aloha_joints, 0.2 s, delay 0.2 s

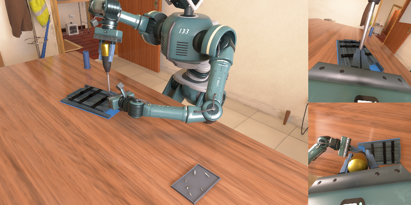R joints 114 32 -90 104 -82 85 -130, 466 -73 276, 30 13 -94, 39 -92 0, 37. L joints 43 24 -55 85 -54 51 -79, 459 -68 104, -9 -99 -10, -100 9 0, 2. Torso joints 300. Base. Camera 1020 807 647, -60 -63 -50, -73 69 2
[0.750, 0.423, -0.957, 1.485, -0.948, 0.888, -1.375, 0.01, 1.989, 0.567, -1.566, 1.818, -1.430, 1.484, -2.276, 0.34, 0.300, 0.000, 0.000, 0.000]

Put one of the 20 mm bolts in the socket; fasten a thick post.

[0.751, 0.423, -0.958, 1.487, -0.948, 0.887, -1.373, 0.15, 1.989, 0.571, -1.565, 1.825, -1.436, 1.477, -2.273, 0.00, 0.300, 0.000, 0.000, 0.000]
